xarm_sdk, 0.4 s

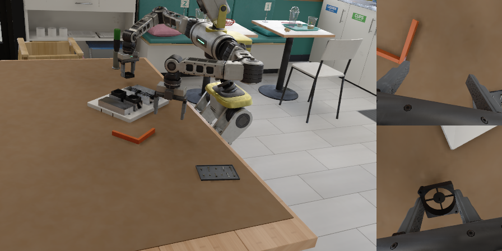R 366 -339 57, 0 0 -100, 93 36 1, 52. L 382 341 136, 1 0 -100, -81 59 -1, 100. Base. Camera 946 1704 818, -39 -81 -44, -92 38 11
right.set_servo_cartesian([365.6, -338.6, 57.1, 179.7, -0.1, 111.0])
right.set_gripper_position(401)
left.set_servo_cartesian([381.8, 341.0, 136.3, -179.6, 0.0, -126.3])
left.set_gripper_position(775)
base.move(0.0, 0.0, 0.0)

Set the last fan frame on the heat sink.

right.set_servo_cartesian([362.1, -245.9, 87.7, 179.7, 0.1, 143.0])
right.set_gripper_position(325)
left.set_servo_cartesian([344.8, 422.8, 119.7, -179.8, -0.1, -117.8])
base.move(-0.1, 0.0, 0.0)
